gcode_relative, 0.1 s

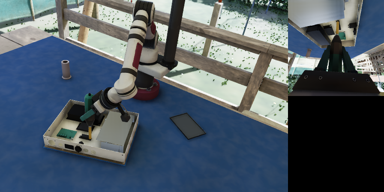R 433 26 137, 2 -64 -77, 100 4 0, 34. Camera 969 546 768, -71 -39 -58, -54 84 9

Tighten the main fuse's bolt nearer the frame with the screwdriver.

G91 G1 X0.0 Y0.0 Z0.0 A0.0 B0.0 C0.0 S0.0
